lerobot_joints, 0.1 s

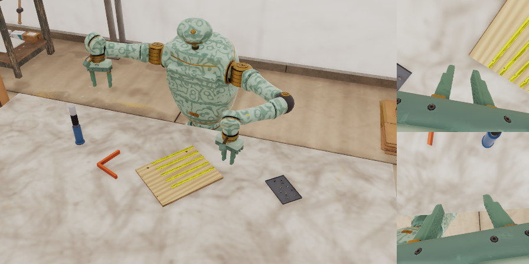R joints 115 65 -65 109 -134 146 -27, 479 -328 270, 10 9 -99, 29 -96 -6, 69. L joints 111 64 -89 97 133 -116 -117, 542 371 126, 0 -1 -100, -17 -99 1, 30. Torso joints 178. Base. Camera 1696 838 1240, -70 -37 -61, -47 88 0
{"right_j1.pos": 115.3, "right_j2.pos": 65.2, "right_j3.pos": -65.4, "right_j4.pos": 108.8, "right_j5.pos": -133.7, "right_j6.pos": 145.6, "right_j7.pos": -26.8, "right_grip.pos": 63, "left_j1.pos": 111.4, "left_j2.pos": 63.6, "left_j3.pos": -89.2, "left_j4.pos": 96.8, "left_j5.pos": 132.8, "left_j6.pos": -116.1, "left_j7.pos": -117.2, "left_grip.pos": 27, "t1.pos": 177.9, "forward.pos": 0.0, "left.pos": 0.0, "turn_left.pos": 0.0}

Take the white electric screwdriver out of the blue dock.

{"right_j1.pos": 124.4, "right_j2.pos": 60.1, "right_j3.pos": -80.6, "right_j4.pos": 98.6, "right_j5.pos": -134.3, "right_j6.pos": 144.8, "right_j7.pos": -46.6, "right_grip.pos": 63, "left_j1.pos": 110.9, "left_j2.pos": 63.5, "left_j3.pos": -89.2, "left_j4.pos": 96.5, "left_j5.pos": 132.4, "left_j6.pos": -115.7, "left_j7.pos": -117.6, "left_grip.pos": 27, "t1.pos": 179.7, "forward.pos": 0.0, "left.pos": 0.0, "turn_left.pos": 0.0}
